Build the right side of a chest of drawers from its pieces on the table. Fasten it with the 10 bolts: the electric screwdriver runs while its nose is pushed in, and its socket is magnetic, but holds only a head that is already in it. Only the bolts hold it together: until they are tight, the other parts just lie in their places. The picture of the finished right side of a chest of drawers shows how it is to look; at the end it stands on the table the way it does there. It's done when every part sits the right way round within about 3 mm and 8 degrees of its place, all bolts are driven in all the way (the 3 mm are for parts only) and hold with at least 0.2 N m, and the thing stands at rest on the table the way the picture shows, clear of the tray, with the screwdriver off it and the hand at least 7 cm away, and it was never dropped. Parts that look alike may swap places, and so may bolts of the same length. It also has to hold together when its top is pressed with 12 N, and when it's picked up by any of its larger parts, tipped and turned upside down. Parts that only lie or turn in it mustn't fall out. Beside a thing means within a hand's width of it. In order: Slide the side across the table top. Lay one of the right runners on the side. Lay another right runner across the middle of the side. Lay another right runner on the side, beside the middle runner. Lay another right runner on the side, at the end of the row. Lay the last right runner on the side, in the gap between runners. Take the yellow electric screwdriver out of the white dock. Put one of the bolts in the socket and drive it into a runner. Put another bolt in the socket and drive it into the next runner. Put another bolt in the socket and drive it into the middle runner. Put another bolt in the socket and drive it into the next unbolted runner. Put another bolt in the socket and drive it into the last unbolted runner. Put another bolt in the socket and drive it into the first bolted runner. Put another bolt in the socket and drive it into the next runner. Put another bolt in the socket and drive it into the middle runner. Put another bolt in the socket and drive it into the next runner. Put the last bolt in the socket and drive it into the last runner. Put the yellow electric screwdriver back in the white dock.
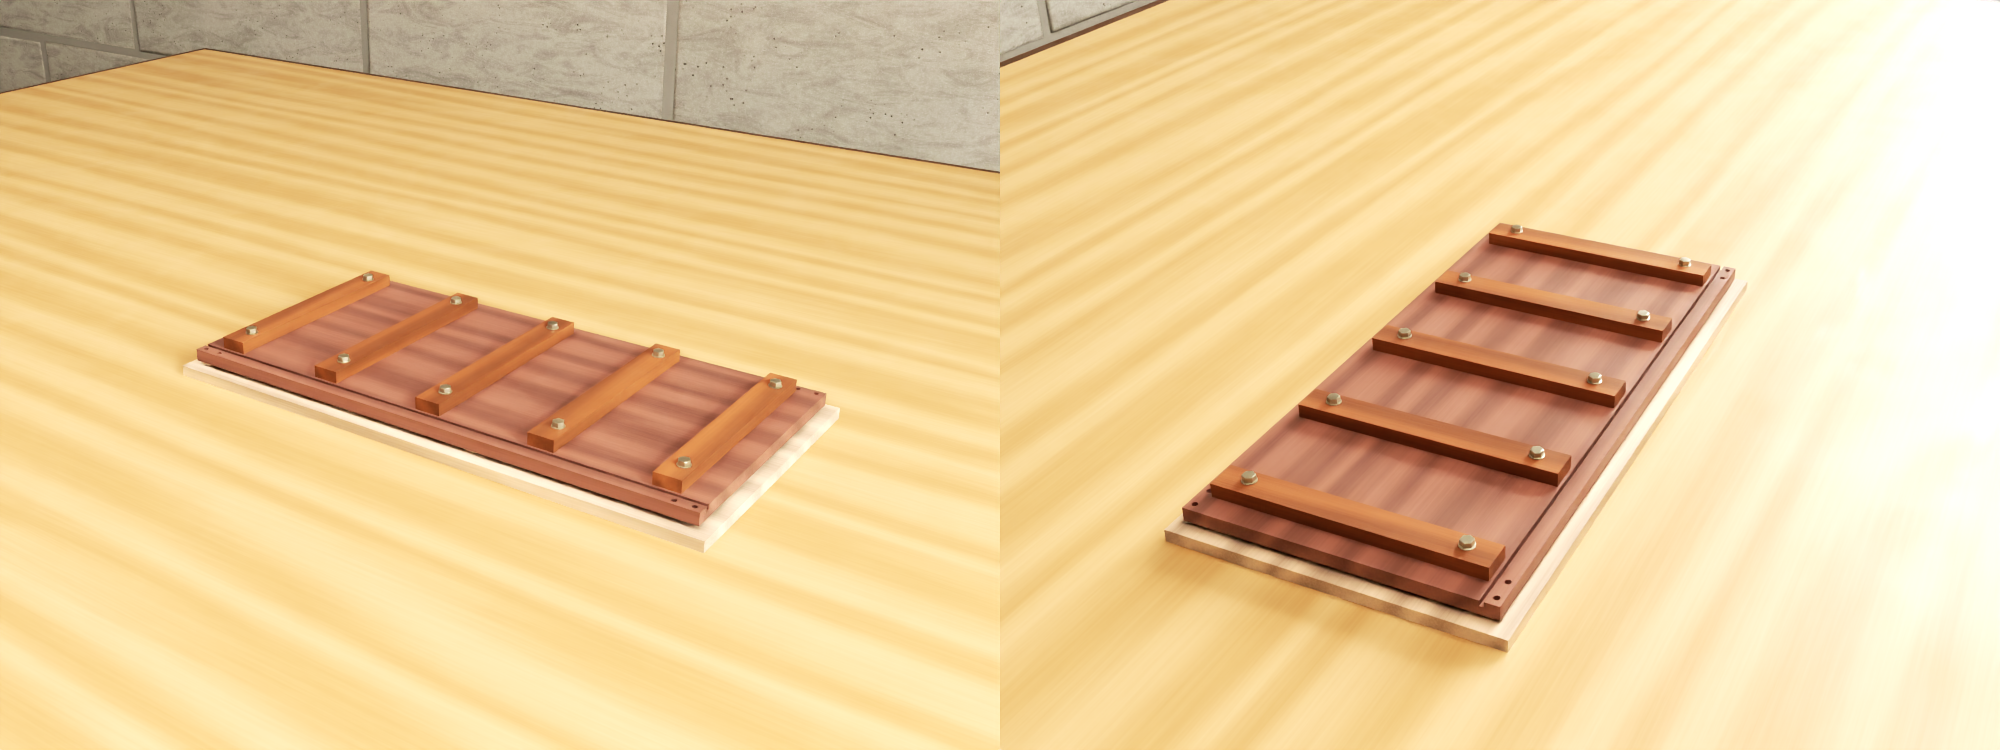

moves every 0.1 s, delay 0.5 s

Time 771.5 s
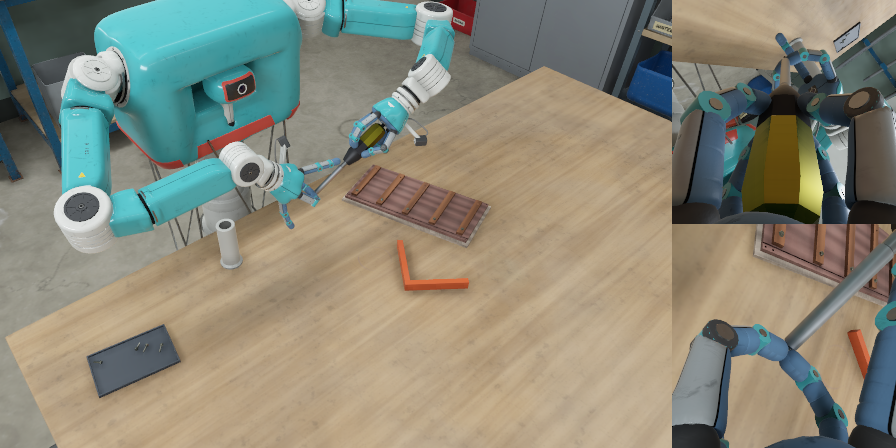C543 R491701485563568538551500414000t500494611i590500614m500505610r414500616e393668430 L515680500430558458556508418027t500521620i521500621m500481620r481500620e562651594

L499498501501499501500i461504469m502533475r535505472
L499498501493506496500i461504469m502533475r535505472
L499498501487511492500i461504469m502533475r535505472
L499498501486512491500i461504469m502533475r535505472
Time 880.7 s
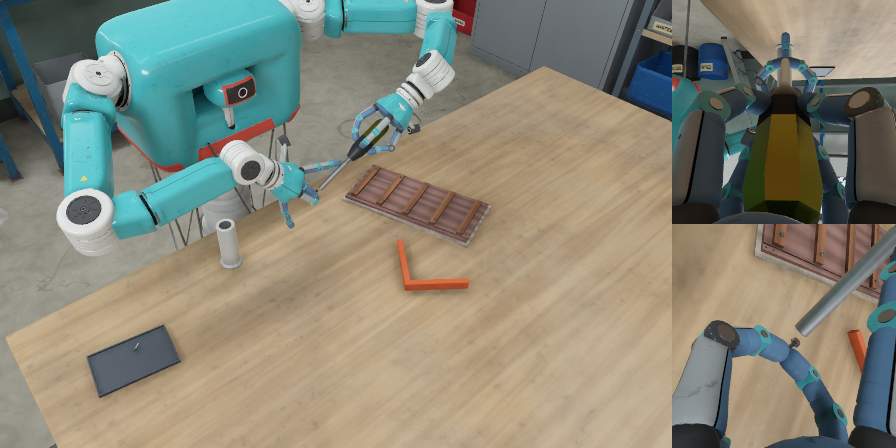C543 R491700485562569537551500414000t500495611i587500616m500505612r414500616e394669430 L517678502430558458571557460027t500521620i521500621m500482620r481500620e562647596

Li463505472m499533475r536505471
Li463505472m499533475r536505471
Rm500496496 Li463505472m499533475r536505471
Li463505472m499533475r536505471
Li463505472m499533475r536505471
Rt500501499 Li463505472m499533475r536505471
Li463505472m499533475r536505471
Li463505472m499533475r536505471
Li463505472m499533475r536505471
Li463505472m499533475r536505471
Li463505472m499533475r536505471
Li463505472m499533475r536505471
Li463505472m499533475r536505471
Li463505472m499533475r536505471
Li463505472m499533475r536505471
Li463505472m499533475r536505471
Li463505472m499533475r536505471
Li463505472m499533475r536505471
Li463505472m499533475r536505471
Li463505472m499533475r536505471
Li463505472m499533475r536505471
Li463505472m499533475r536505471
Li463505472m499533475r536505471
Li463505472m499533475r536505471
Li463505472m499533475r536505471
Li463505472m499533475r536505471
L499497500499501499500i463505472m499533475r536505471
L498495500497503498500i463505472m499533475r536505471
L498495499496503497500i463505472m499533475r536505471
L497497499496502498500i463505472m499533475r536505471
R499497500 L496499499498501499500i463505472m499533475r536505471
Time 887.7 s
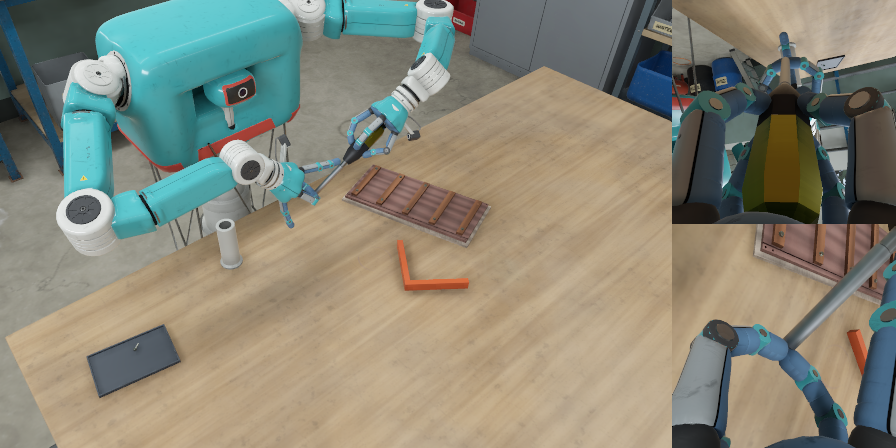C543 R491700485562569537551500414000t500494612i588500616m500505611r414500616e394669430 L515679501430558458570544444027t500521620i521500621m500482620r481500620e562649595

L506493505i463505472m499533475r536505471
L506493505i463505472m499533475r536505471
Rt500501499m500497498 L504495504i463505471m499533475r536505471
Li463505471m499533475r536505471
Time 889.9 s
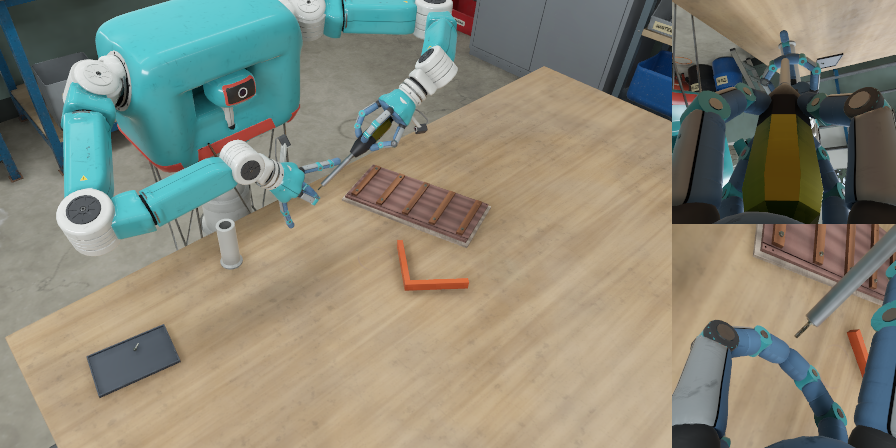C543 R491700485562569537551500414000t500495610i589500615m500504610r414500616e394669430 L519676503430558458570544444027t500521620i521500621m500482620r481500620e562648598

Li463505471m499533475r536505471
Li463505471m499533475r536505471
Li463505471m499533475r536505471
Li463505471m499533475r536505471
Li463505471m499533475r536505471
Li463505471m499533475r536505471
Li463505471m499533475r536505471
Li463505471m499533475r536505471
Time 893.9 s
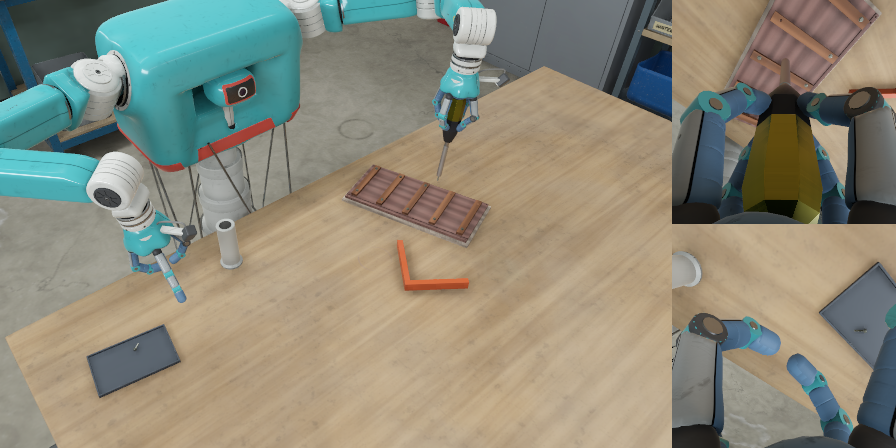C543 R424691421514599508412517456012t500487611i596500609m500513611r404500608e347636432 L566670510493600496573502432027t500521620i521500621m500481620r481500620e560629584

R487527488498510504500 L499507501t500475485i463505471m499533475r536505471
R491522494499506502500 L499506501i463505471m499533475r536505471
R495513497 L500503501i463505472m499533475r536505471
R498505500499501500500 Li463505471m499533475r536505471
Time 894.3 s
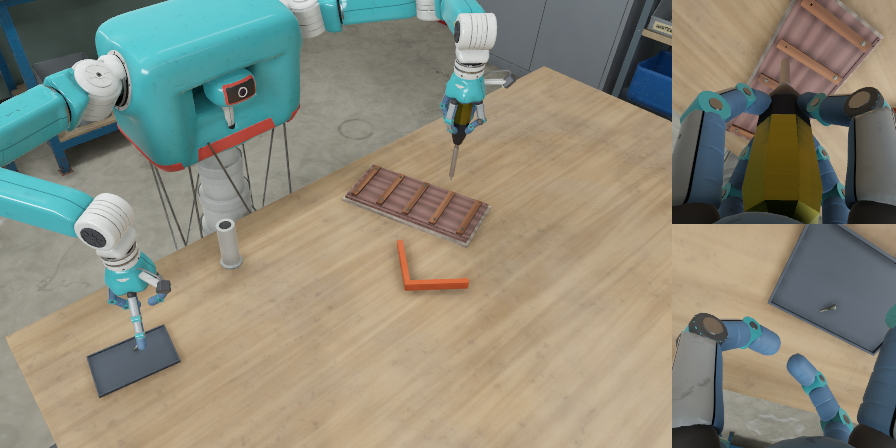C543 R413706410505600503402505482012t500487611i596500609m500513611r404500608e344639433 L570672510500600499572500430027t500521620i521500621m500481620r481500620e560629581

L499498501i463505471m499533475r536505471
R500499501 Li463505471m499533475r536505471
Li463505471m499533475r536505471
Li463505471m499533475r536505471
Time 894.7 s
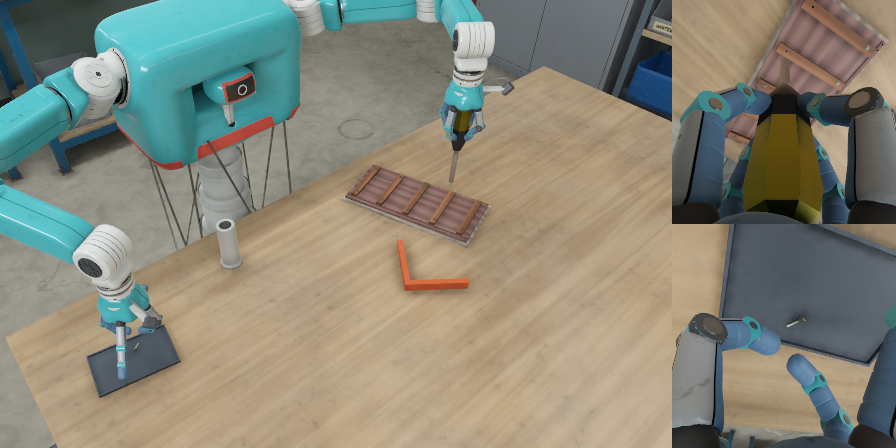C543 R408717405500600501400500495012t500487611i596500609m500513611r404500608e345643433 L570676510501600500572499430027t500521620i521500621m500481620r481500620e560629582

Li463505471m499533475r536505471
Li463505471m499533475r536505471
Li463505471m499533475r536505471
Li463505471m499533475r536505471
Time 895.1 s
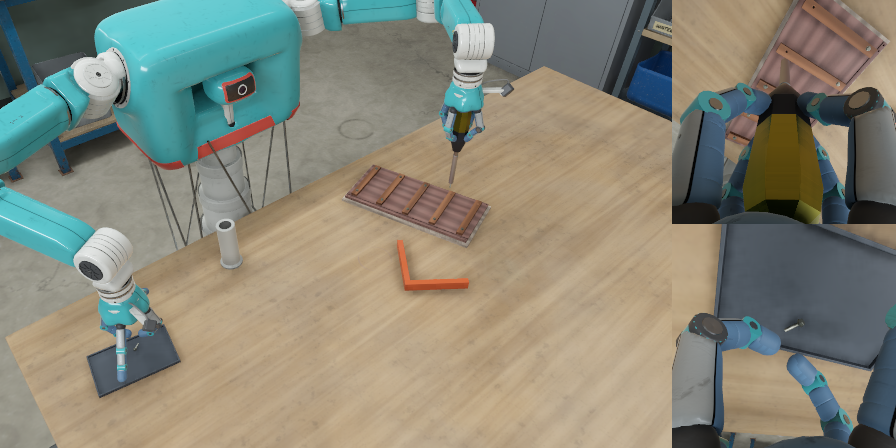C543 R408718405500600500400500496012t500487611i596500609m500513611r404500608e345644433 L570677510501600500572499430027t500521620i521500621m500481620r481500620e560630582

Li463505471m499533475r536505471
Li463505471m499533475r536505471
Li463505471m499533475r536505470
Li463505471m499533475r536505470
Li463505471m499533475r536505471
Li463505471m499533475r536505471
Lt500475484i463505471m499533475r536505471
Li463505471m499533475r536505470
Li463505471m499533475r536505470
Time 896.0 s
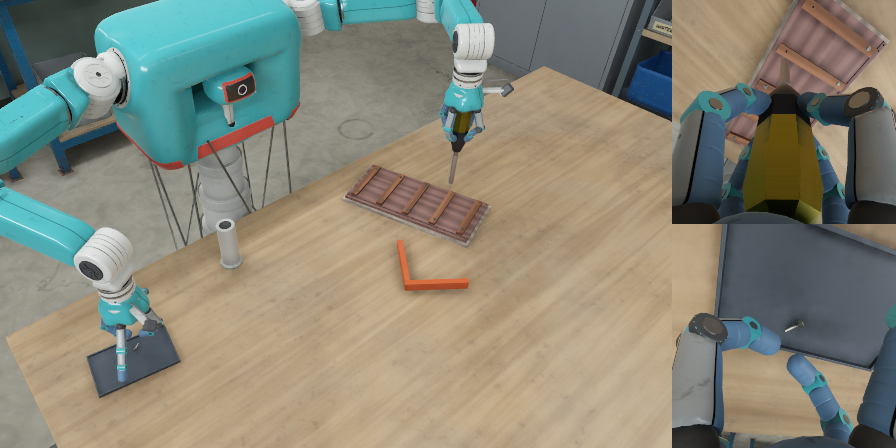C543 R408718405500600500400500496012t500487611i596500609m500513611r404500608e345644433 L570677510501600500572499430027t500521620i521500621m500481620r481500620e560630582

Li463505471m499533475r536505471
Li463505471m499533475r536505471
Li463505471m499533475r536505470
L500499501i463505471m499533475r536505470
L502502501i463505471m499533475r536505470
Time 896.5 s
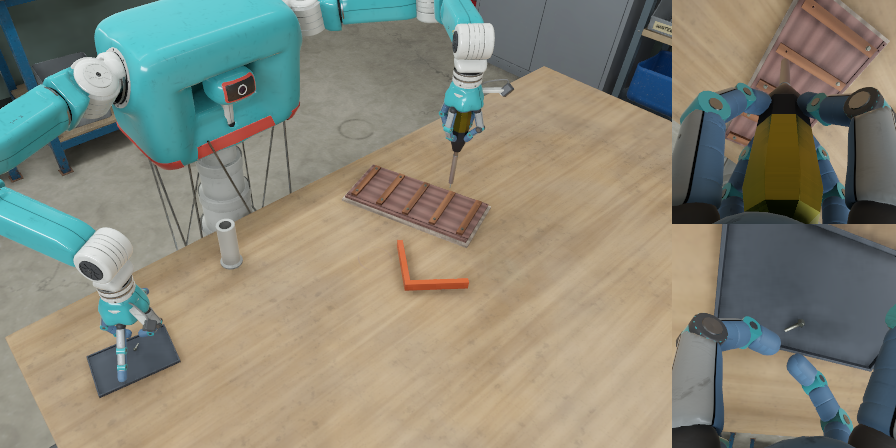C543 R408718405500600500400500496012t500487611i596500609m500513611r404500608e345644433 L570677510501600500572499430027t500521620i521500621m500481620r481500620e560630582

L503505500i463505471m499533475r536505471
L502506500i463505471m499533475r536505471
L501505500i463505471m499533475r536505470
L500502501i463505471m499533475r536505470
Li463505471m499533475r536505470
Li463505471m499533475r536505470
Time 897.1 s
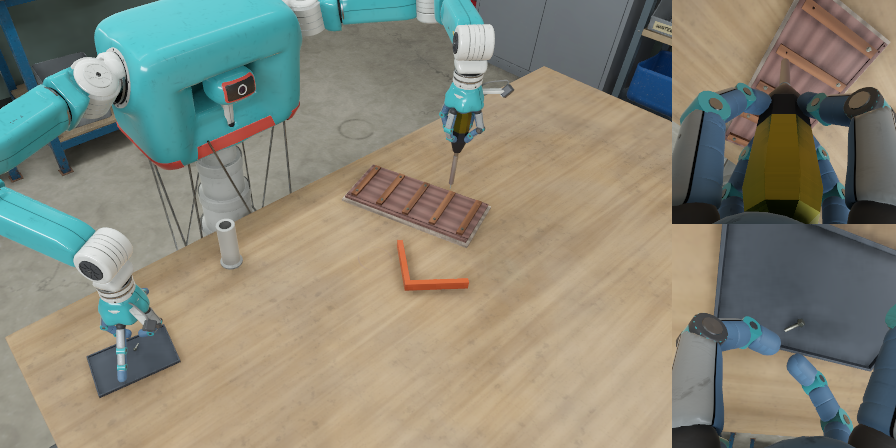C543 R408718405500600500400500496012t500487611i596500609m500513611r404500608e345644433 L570678510501600500572499430027t500521620i521500621m500481620r481500620e560630582

L499497500i463505471m499533475r536505470
Li463505471m499533475r536505470
Li463505471m499533475r536505470
Li463505471m499533475r536505470
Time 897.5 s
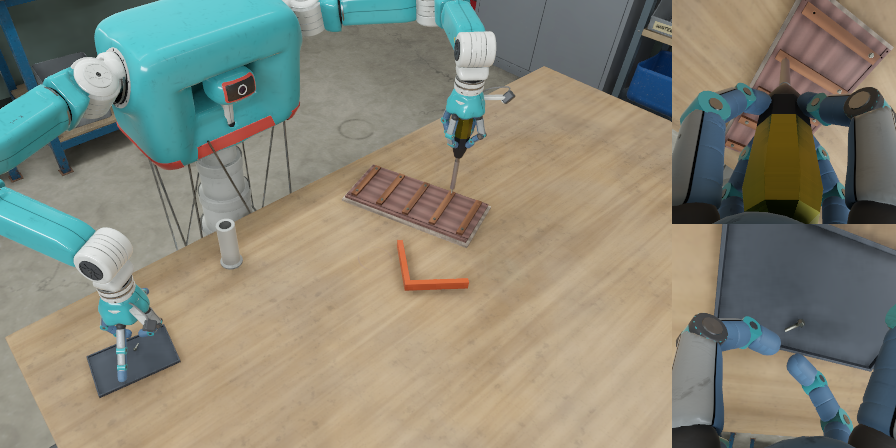C543 R408718405500600500400500496012t500487611i596500609m500513611r404500608e345644433 L571681510501600500572499430027t500521620i521500621m500481620r481500620e561632582

Li463505472m499533476r536505471
Li463505472m499533476r536505471
Li463505471m499533475r536505470
Li463505471m499533475r536505471
Li463505471m499533475r536505471
Li463505471m499533475r536505470
Li463505471m499533475r536505470
L499497501i463505471m499533475r536505470
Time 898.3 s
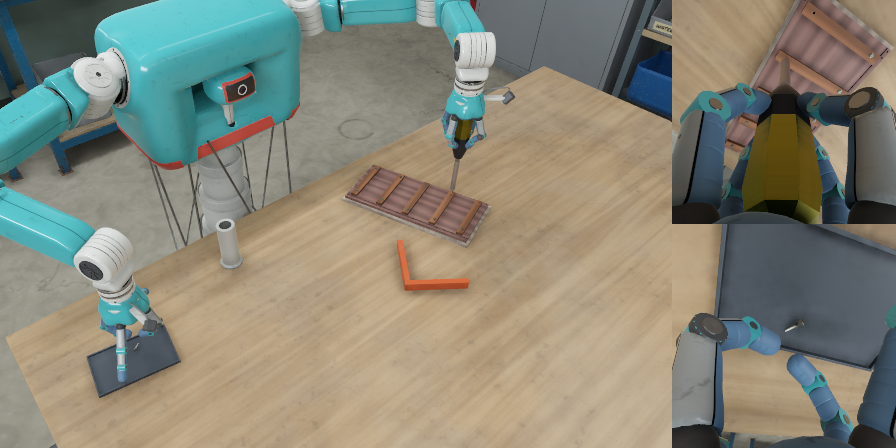C543 R408718405500600500400500496012t500487611i596500609m500513611r404500608e345644433 L571681509501600500572499430027t500521620i521500621m500481620r481500620e561632582

L499498501i463505471m499533475r536505471
L499499501i463505471m499533475r536505471
L499499501i463505471m499533475r536505470
L499500501i463505471m499533475r536505470
L500500501i463505472m499533475r536505471
L500501501i463505472m499533475r536505471
L500501500i463505471m499533475r536505471
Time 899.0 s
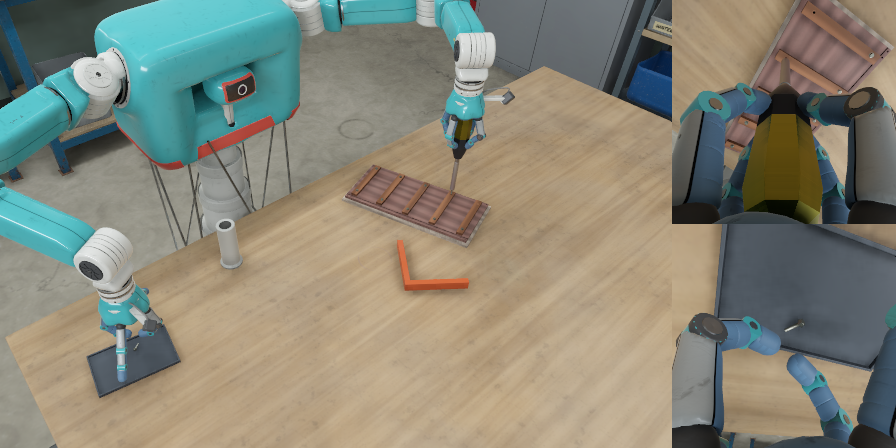C543 R408718405500600500400500496012t500487611i596500609m500513611r404500608e345644433 L571682510501600500572499430027t500521620i521500621m500481620r481500620e561632582

L499501500i463505471m499533475r536505471
Li463505471m499533475r536505470
Li463505471m499533475r536505470
Li463505471m499533475r536505471
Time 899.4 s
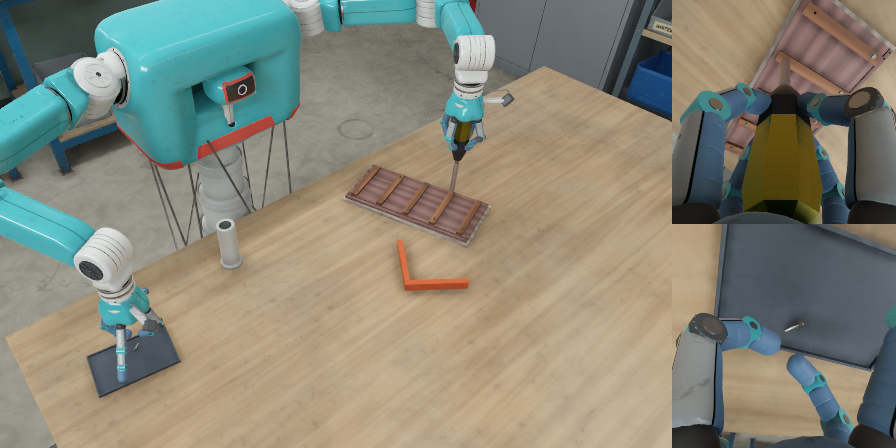C543 R408718405500600500400500496012t500487611i596500609m500513611r404500608e345644433 L571683510501600500572499430027t500521620i521500621m500481620r481500620e561633582

Li463505471m499533475r536505471
Li463505472m499533475r536505471
Li463505472m499533475r536505471
Li463505472m499533475r536505471
Li463505472m499533475r536505471
Li463505472m499533475r536505471
Li463505472m499533475r536505471
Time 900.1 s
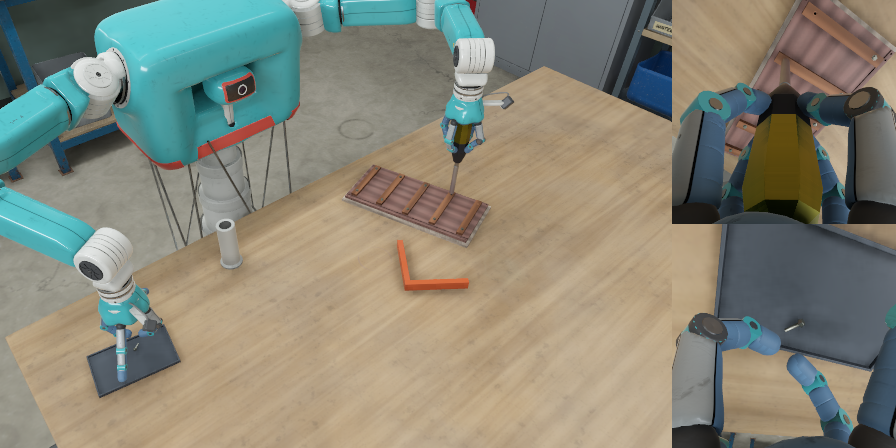C543 R408718405500600500400500496012t500487611i596500609m500513611r404500608e345644433 L571684509501600500572499430027t500521620i521500621m500481620r481500620e561633582

Li463505472m499533475r536505471
L499499501i463505472m499533475r536505471
L499502501i463505472m499533475r536505471
L499505501i463505472m499533475r536505471
L500506501i463505472m499533476r536505471
Li463505472m499533475r536505471
Li463505472m499533475r536505471
Li463505472m499533475r536505471
L499504501i463505472m499533476r536505471
Li463505472m499533476r536505471
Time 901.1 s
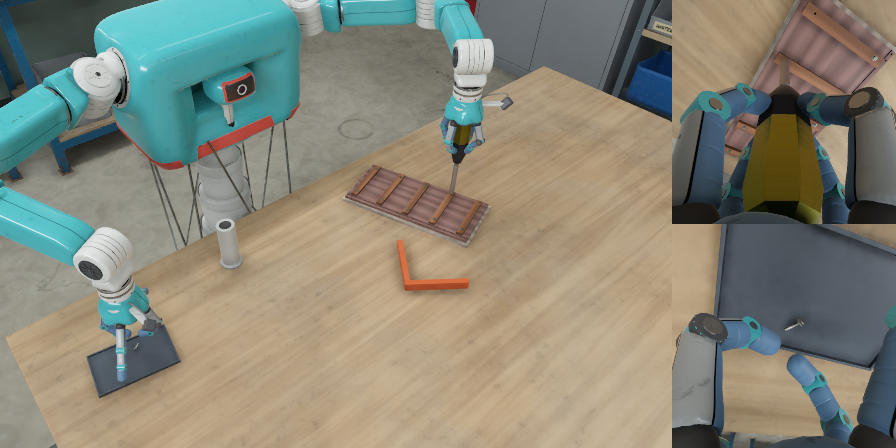C543 R408718405500600500400500496012t500487611i596500609m500513611r404500608e345644433 L571685509501600499572499430027t500521620i521500621m500481620r481500620e561634582

Li463505472m499533476r536505471
Li463505472m499533475r536505471
Li463505472m499533475r536505471
Li463505472m499533476r536505471e501508499
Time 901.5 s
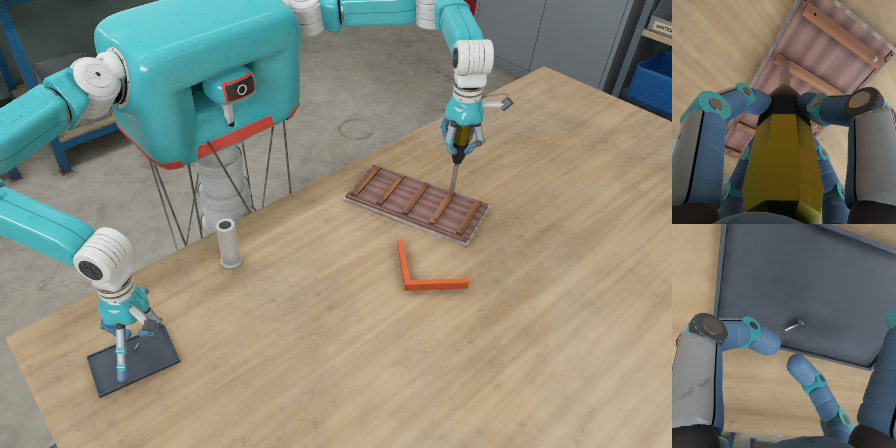C543 R408718405500600500400500496012t500487611i596500609m500513611r404500608e345644433 L571685509501600499572499430027t500521620i521500621m500481620r481500620e561634582

L500504501i463505472m499533476r536505471
Li463505472m499533476r536505471
L500503501i463505472m499533475r536505471
L499504501i463505472m499533475r536505471
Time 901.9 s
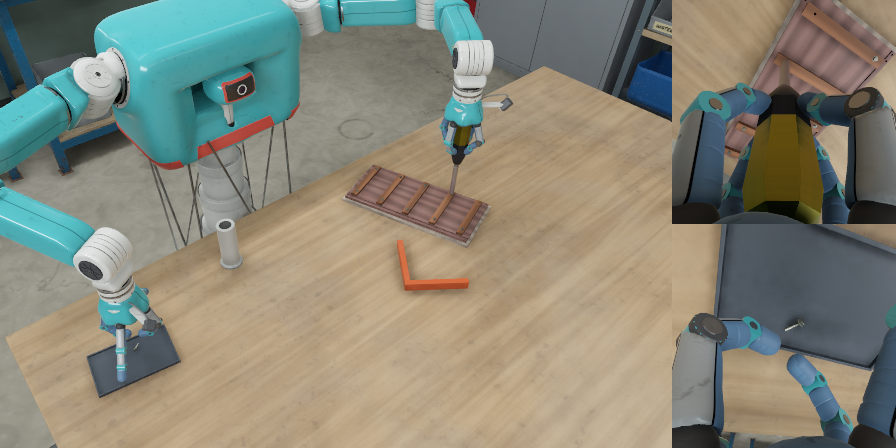C543 R408718405500600500400500496012t500487611i596500609m500513611r404500608e345644433 L571685509501600499572498430027t500521620i521500621m500481620r481500620e561634582

L499505501i463505471m499533475r536505471
Li463505472m499533476r536505471
Li463505472m499533476r536505471
L500504501i463505472m499533476r536505471
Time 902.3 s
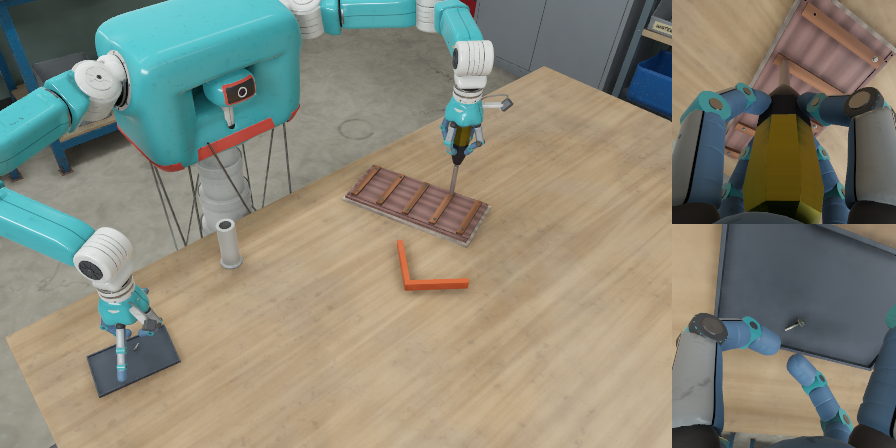C543 R408718405500600500400500496012t500487611i596500609m500513611r404500608e345644433 L571685509501600499572498430027t500521620i521500621m500481620r481500620e561636582

L500505501i463505472m499533476r536505471
Li463505472m499533476r536505471
Li463505472m499533476r536505471
Li463505472m499533476r536505471
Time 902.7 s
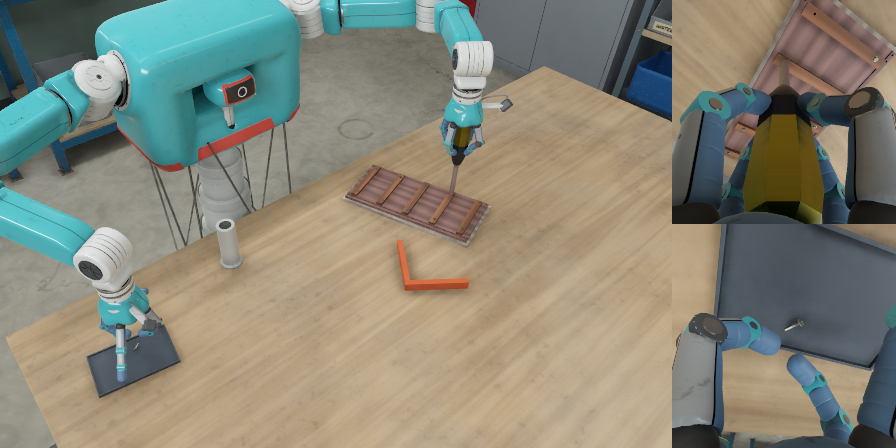C543 R408718405500600500400500496012t500487611i596500609m500513611r404500608e345644433 L571686509501600499572498430027t500521620i521500621m500481620r481500620e561636582

Li463505472m499533475r536505471
Li463505472m499533475r536505471
L500505501i463505472m499533476r536505471
Li463505472m499533476r536505471
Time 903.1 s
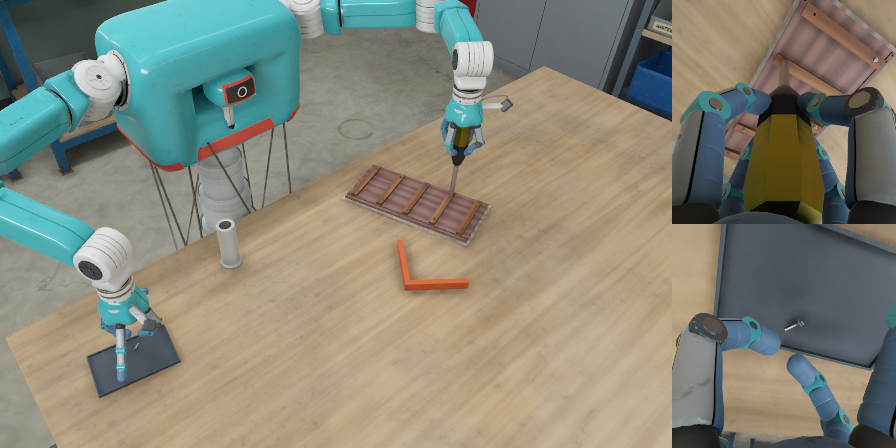C543 R408718405500600500400500496012t500487611i596500609m500513611r404500608e345644433 L571686509501600499572498430027t500521620i521500621m500481620r481500620e561636582

Li463505472m499533476r536505471
Li463505472m499533476r536505471
L499505502i463505472m499533476r536505471
Li463505472m499533476r536505471
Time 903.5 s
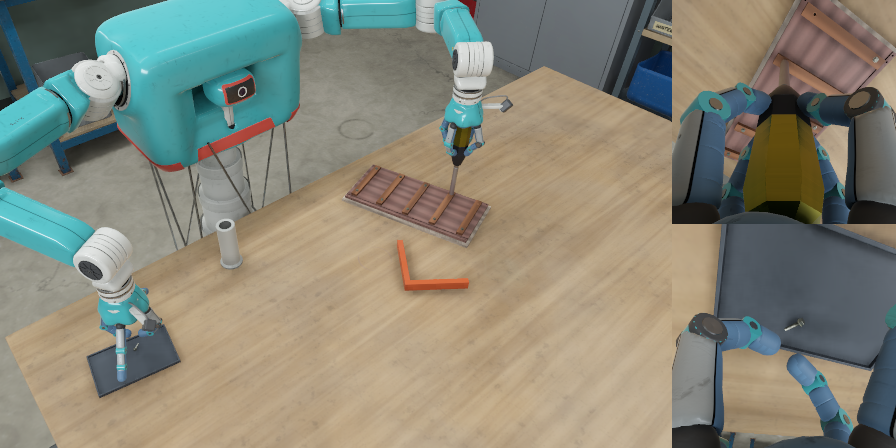C543 R408718405500600500400500496012t500487611i596500609m500513611r404500608e345644433 L571686509501600499572498430027t500521620i521500621m500481620r481500620e561636582

Li463505472m499533476r536505471
Li463505472m499533475r536505471
Li463505472m499533475r536505471
Li463505472m499533476r536505471
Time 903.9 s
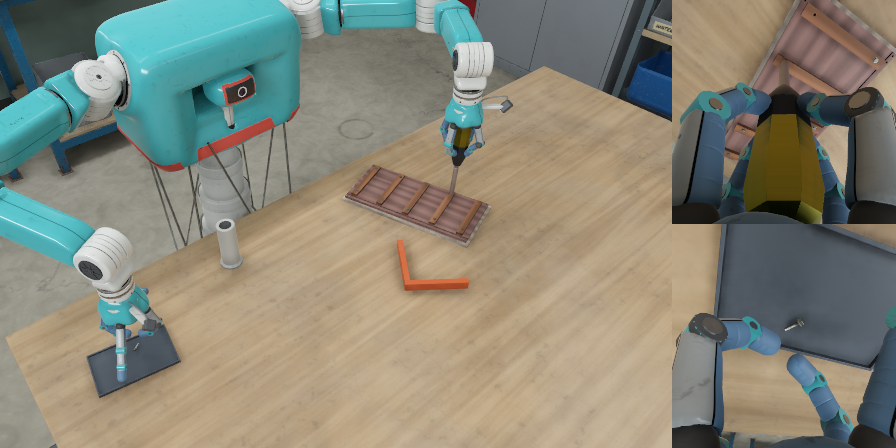C543 R408718405500600500400500496012t500487611i596500609m500513611r404500608e345644433 L571686509501600499572498430027t500521620i521500621m500481620r481500620e561636582

L500505501i463505472m499533476r536505471
Li463505472m499533476r536505471
Li463505472m499533475r536505471
Li463505472m499533476r536505471
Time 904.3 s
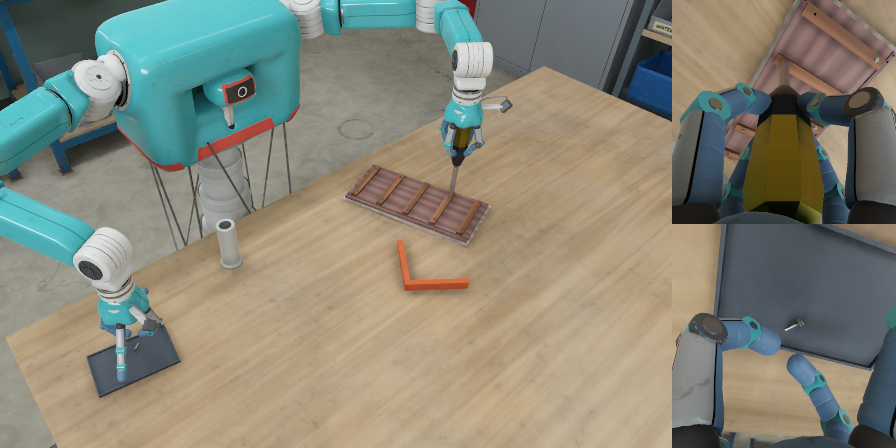C543 R408718405500600500400500496012t500487611i596500609m500513611r404500608e345644433 L571686509501600499572498430027t500521620i521500621m500481620r481500620e561636582

Li463505472m499533476r536505471
Li463505472m499533476r536505471
R500500500 Li463505472m499533476r536505471
R500502499 L500505502i463505472m499533475r536505471
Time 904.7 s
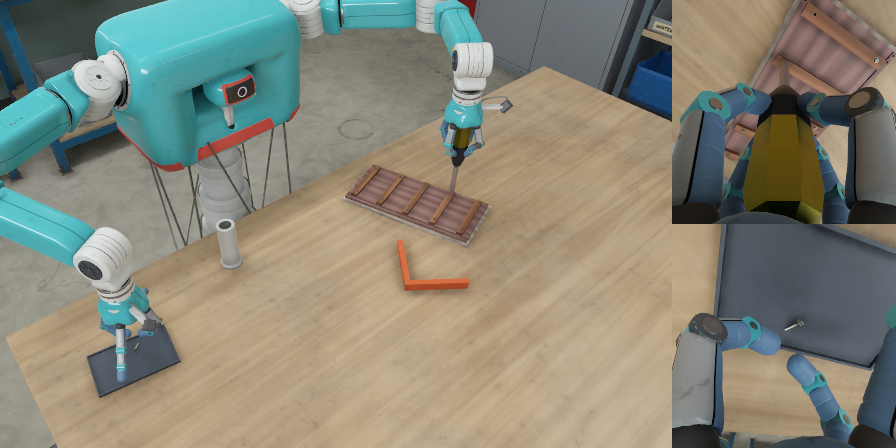C543 R408718405500600500400500496012t500487611i596500609m500513611r404500608e345644433 L571687509501600499572498430027t500521620i521500621m500481620r481500620e561636582

R499504498 Li463505472m499533475r536505471
R499504498500499500500 Li463505472m499533475r536505471
R500504498 L499505501i463505472m499533476r536505471
R500504498 Li463505472m499533476r536505471
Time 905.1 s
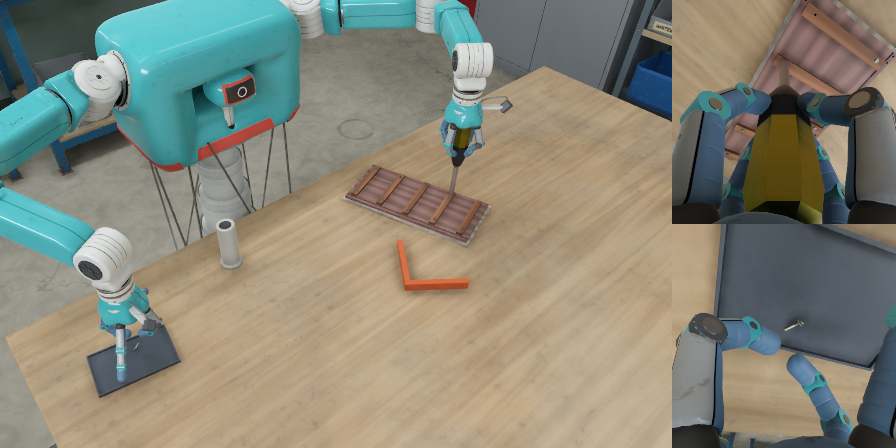C543 R408718405500600500400500496012t500487611i596500609m500513611r404500608e345644433 L571687509501600499572498431027t500521620i521500621m500481620r481500620e561636582

R499504499 Li463505472m499533476r536505471
R499504499 Li463505472m499533475r536505471
R500504500 Li463505472m499533475r536505471
R500504500 Li463505472m499533476r536505471
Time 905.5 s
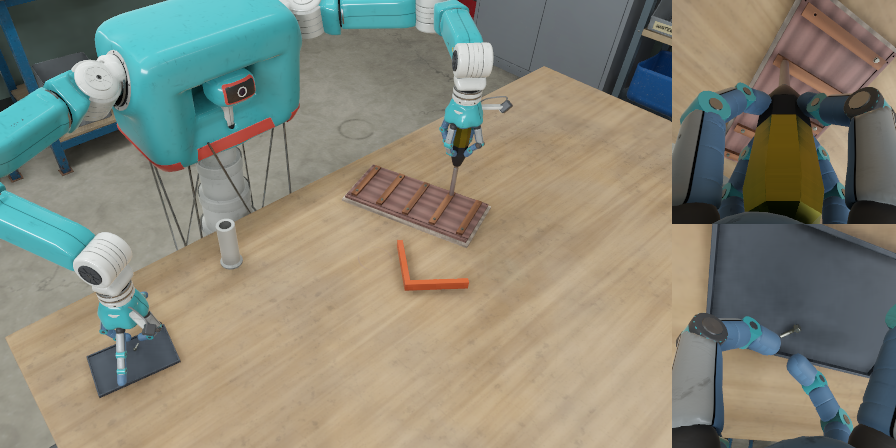C543 R408720404500600500400500495012t500487611i596500609m500513611r404500608e345645432 L571687509501600499572498430027t500521620i521500621m500482620r481500620e561636582

R500504500 Li463505472m499533476r536505471
R500503500 Li463505472m499533476r536505471
R500502500 Li463505472m499533475r536505471
R500501501t500505500m500495500 Li463505472m499533475r536505471
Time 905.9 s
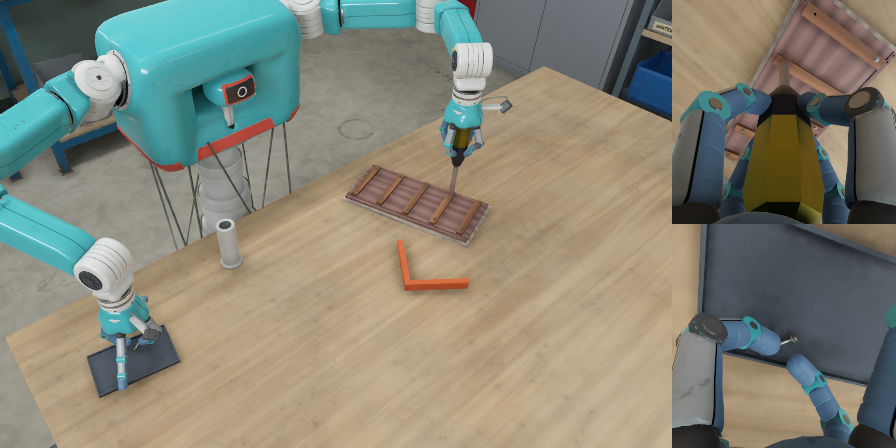C543 R407723404500600500400500495012t500487611i596500609m500513611r404500608e345646432 L571687509501600499572498430027t500521620i521500621m500481620r481500620e561636582

Li463505472m499533476r536505471
Rt500505500m500495500 L500505501i463505472m499533476r536505471
Rt500505500m500495500 Li463505472m499533475r536505471
R500500500t500504500m500496500 Li463505472m499533475r536505471
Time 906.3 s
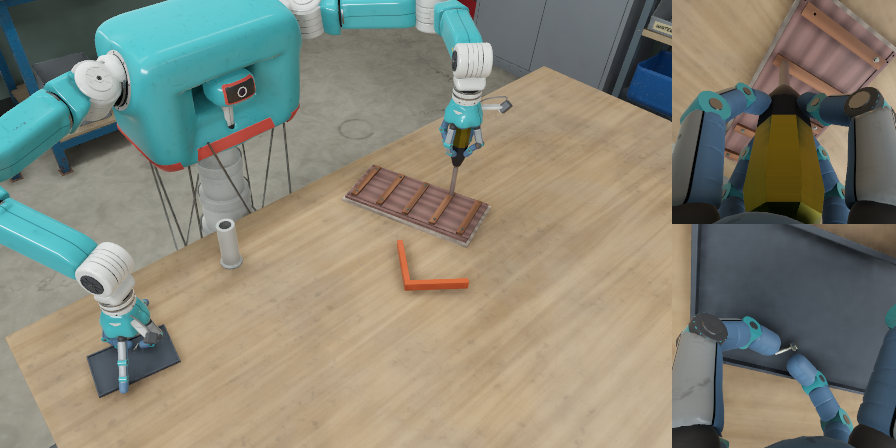C543 R407725404500600500400500495012t500487611i596500609m500512611r404500608e346648432 L571687509501600499572498430027t500521620i521500621m500481620r481500620e561636582

Rt500499500m500500501 Li463505472m499533476r536505471
Rt500501498i499500501m500497497r501500501 Li463505472m499533476r536505471
Rt500502497i496500503m500496496r504500503 Li463505472m499533476r536505471
Rt500503498i495500505m500496497r506500505 Li463505472m499533476r536505471
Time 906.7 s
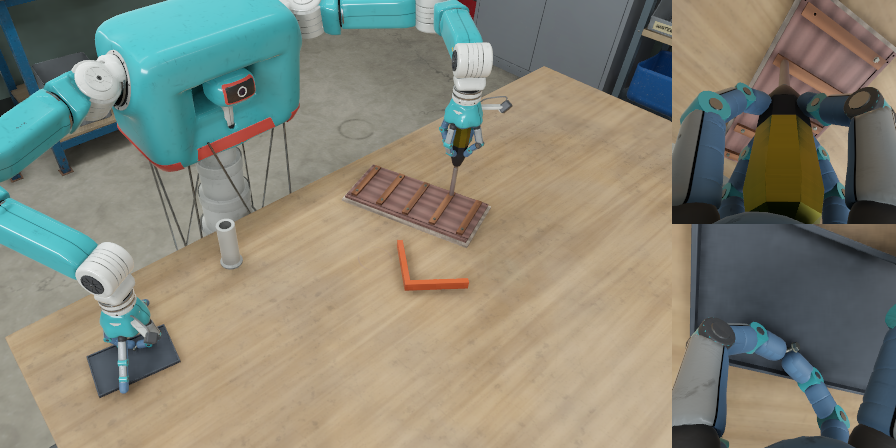C543 R407725404500600500400500495001t500493611i596500609m500507611r404500608e346648432 L571687509501600499572498430027t500521620i521500621m500481620r481500620e561636582

R500498500i495500504 Li463505472m499533476r536505471
R500495500i495500504m500497499r505500504 Li463505472m499533476r536505471
R500492500t500502499i495500504r505500504 Li463505472m499533476r536505471
R500489501t500501500m500498499 Li463505472m499533476r536505471
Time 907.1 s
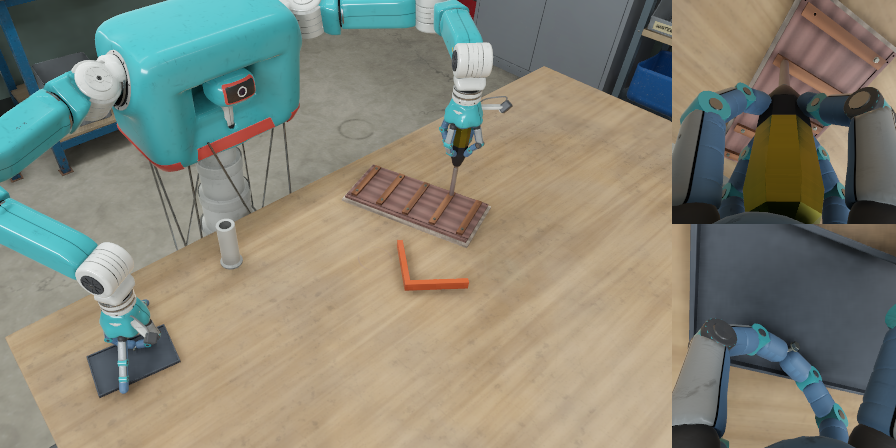C543 R407725404500600500400500495000t500494610i596500609m500506610r404500609e346648432 L571687509501600499572498430027t500521620i521500621m500481620r481500620e561636582

R500487501i499500501r501500501 Li463505472m499533476r536505471
R500488500i502500498r498500498 Li463505472m499533476r536505471
R501490500t500502499 Li463505472m499533476r536505471
R501491501 Li463505472m499533476r536505471
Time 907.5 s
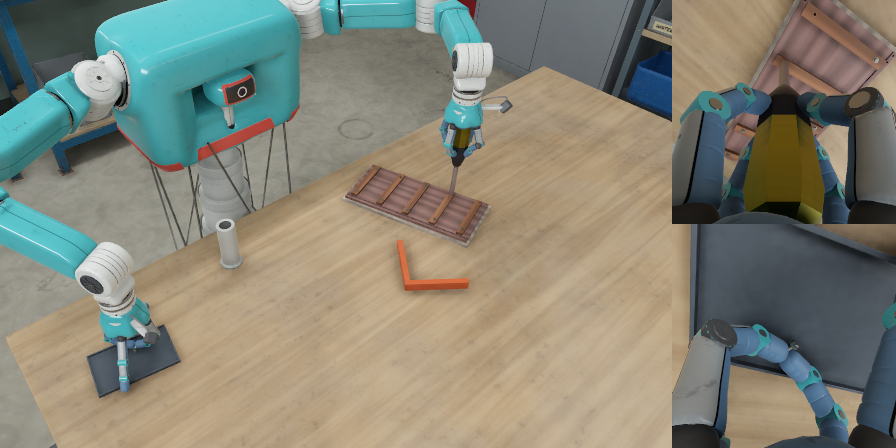C543 R407724404500600500400500495000t500494610i590500614m500506610r410500614e346648432 L571687509501600499572498430027t500521620i521500621m500481620r481500620e561636582

R500494500 Li463505472m499533476r536505471
Ri504500497m500497498r496500497 Li463505472m499533476r536505471
R500498500 Li463505472m499533476r536505471
Li463505472m499533476r536505471
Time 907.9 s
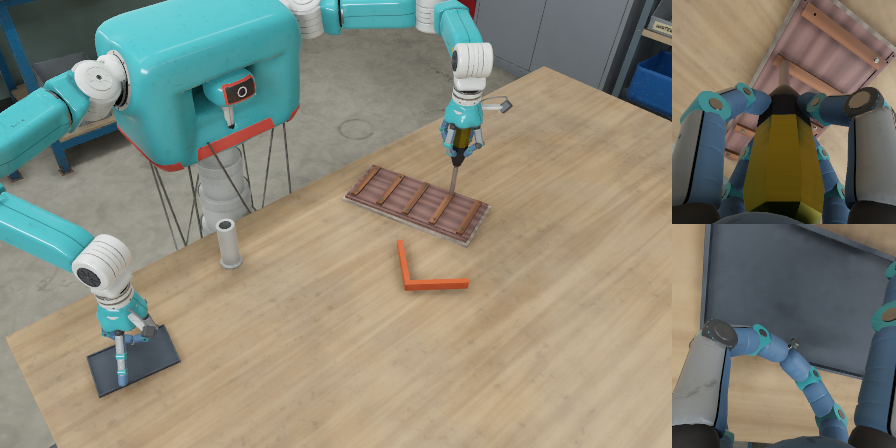C543 R407720404500600500400500495000t500494611i588500615m500506610r412500616e345646433 L571687509501600499572498430027t500521620i521500621m500481620r481500620e561636582

Li463505472m499533476r536505471
Li463505472m499533476r536505471
Li463505472m499533476r536505471
Li463505472m499533476r536505471
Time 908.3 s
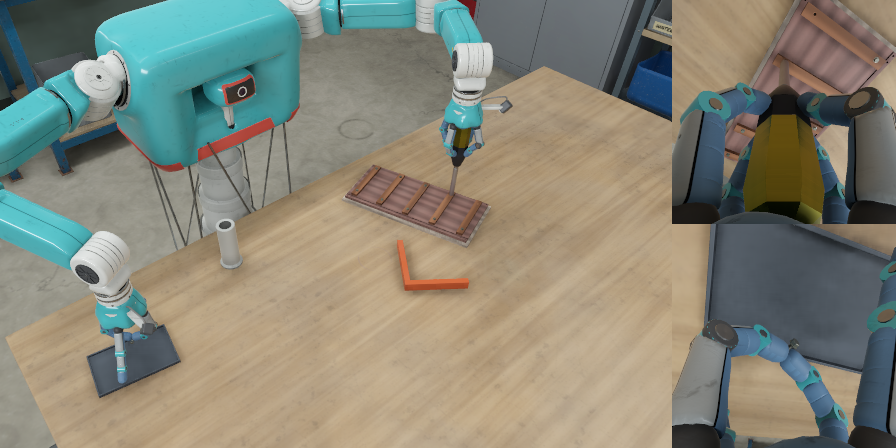C543 R407719404500600500400500495000t500494611i587500616m500506611r413500616e345645433 L571687509501600499572498430027t500521620i521500621m500481620r481500620e561636582

Li463505472m499533476r536505471
Li463505472m499533476r536505471
Li463505472m499533476r536505471
Li463505472m499533476r536505471
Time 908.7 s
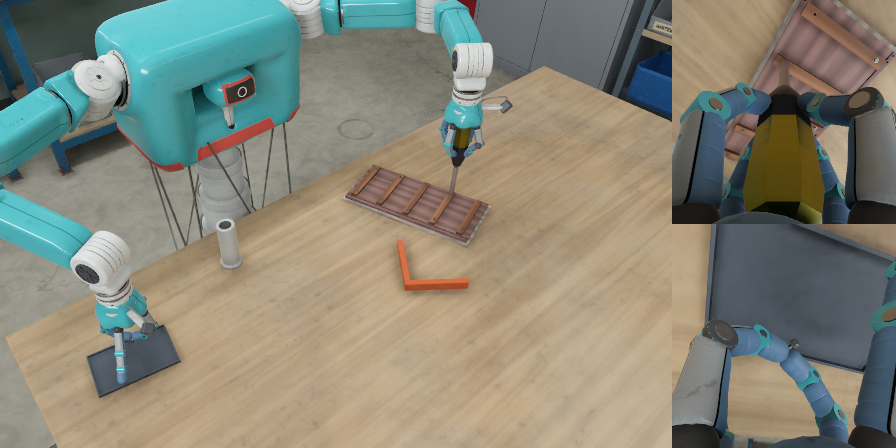C543 R407719404500600500400500495000t500494611i589500615m500506611r412500615e345645433 L571687509501600499572498430027t500521620i521500621m500481620r481500620e561636582

Li463505472m499533476r536505471
Li463505472m499533476r536505471
Li463505472m499533476r536505471
Li463505472m499533476r536505471
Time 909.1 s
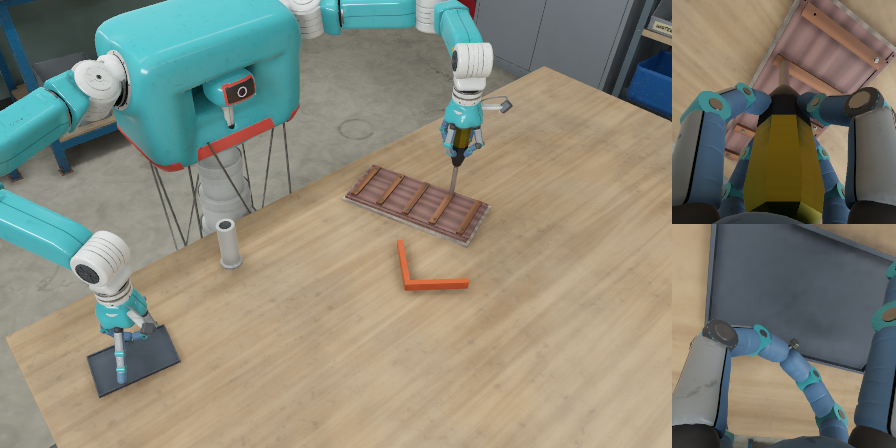C543 R407719404500600500400500495000t500494611i589500615m500506611r411500615e345645433 L571687509501600499572498430027t500521620i521500621m500481620r481500620e561636582

Li463505472m499533476r536505471
Li463505472m499533476r536505471
Li463505472m499533476r536505471
Li463505472m499533476r536505471
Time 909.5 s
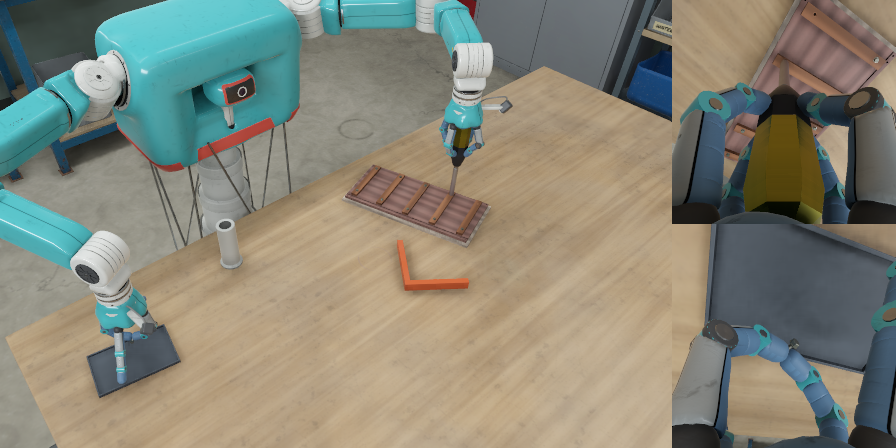C543 R407719404500600500400500495000t500494611i589500615m500506611r411500615e345645433 L571687509501600499572498430027t500521620i521500621m500481620r481500620e561636582

Li463505472m499533476r536505471
Li463505472m499533476r536505471
Li463505472m499533476r536505471
Li463505472m499533476r536505471
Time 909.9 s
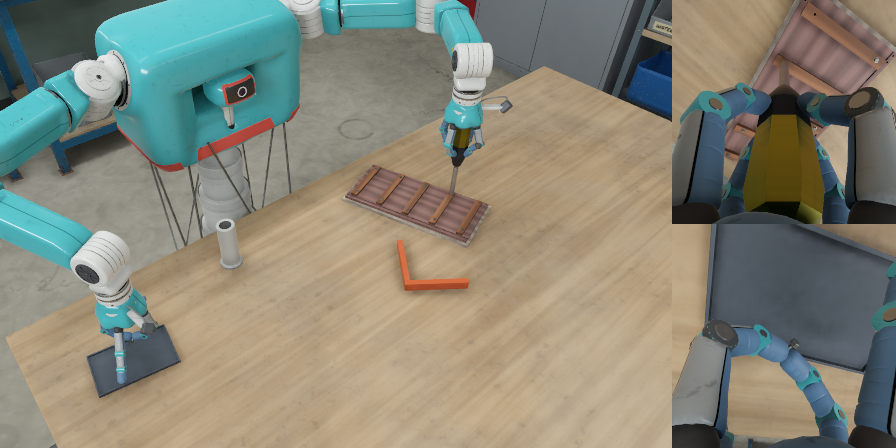C543 R407719404500600500400500495000t500494611i589500615m500506611r411500615e345645433 L571687509501600499572498430027t500521620i521500621m500481620r481500620e561636582

Li463505472m499533476r536505471
Li463505472m499533476r536505471
Li463505472m499533476r536505471
Li463505472m499533476r536505471
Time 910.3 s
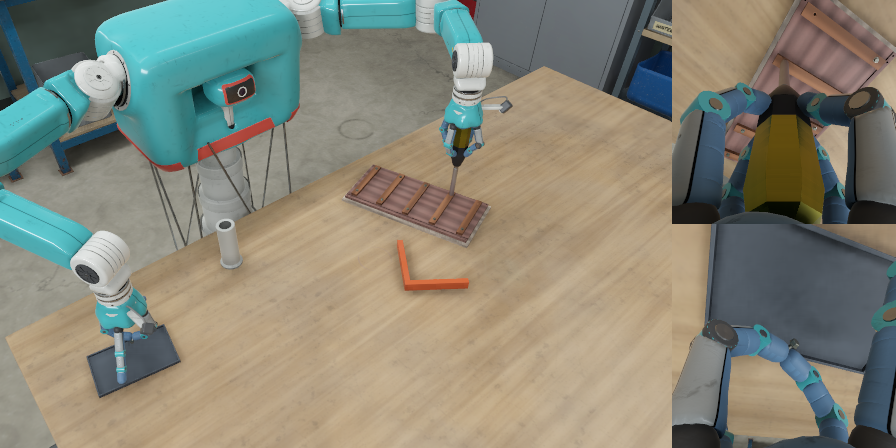C543 R407719404500600500400500495000t500494611i589500615m500506611r411500615e345645433 L571687509501600499572498430027t500521620i521500621m500481620r481500620e561636582

Li463505472m499533476r536505471
Li463505472m499533476r536505471
Li463505472m499533476r536505471
Li463505472m499533476r536505471
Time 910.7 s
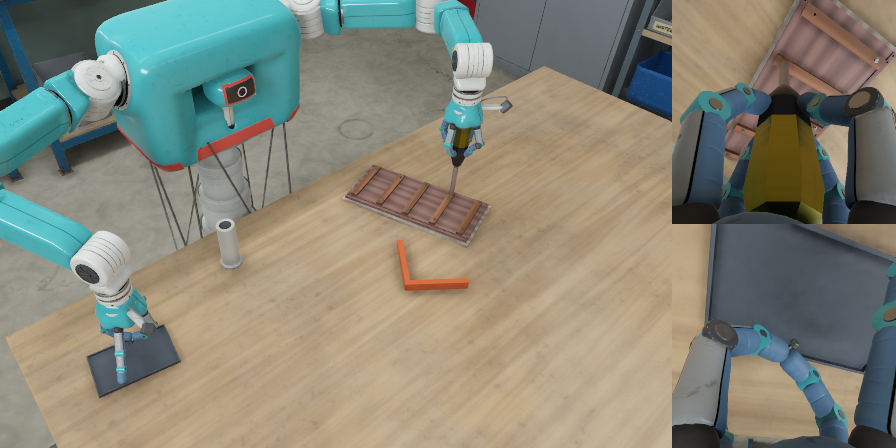C543 R407719404500600500400500495000t500494611i589500615m500506611r411500615e345645433 L571687509501600499572498430027t500521620i521500621m500481620r481500620e561636582

Li463505472m499533476r536505471
Li463505472m499533476r536505471
R500496500 L500504501501500501500i463505472m499533476r536505471
R500492501 Li463505472m499533476r536505471
